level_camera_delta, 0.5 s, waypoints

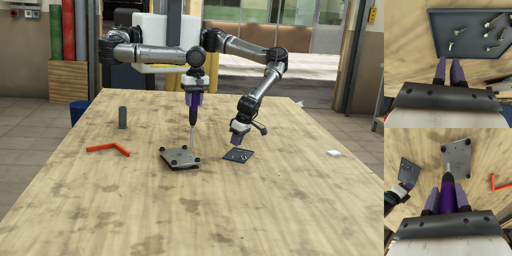R 30 381 1499, 1 100 0, -94 1 -35, 32. L 228 589 1668, -19 97 13, -59 -1 -81, 13. Base. Camera 633, 2 31 95, 100 -6 0

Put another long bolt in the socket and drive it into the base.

R500497500500500500468 L500500499500499500500 B500500500
